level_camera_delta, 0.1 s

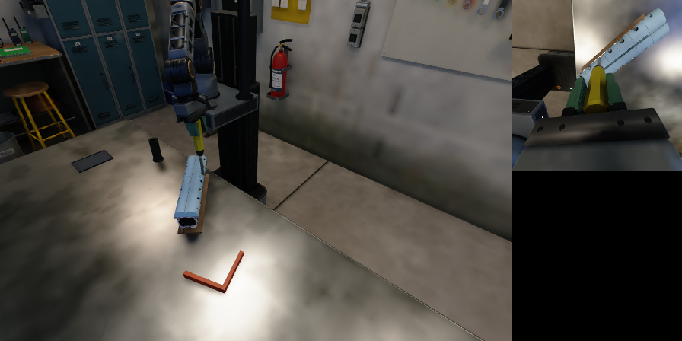R -183 431 760, 18 98 -10, -45 -1 -89, 30. Base. Camera 1476, 1 62 79, 100 -2 0

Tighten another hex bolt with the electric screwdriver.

R500505500500500500485 B500500500
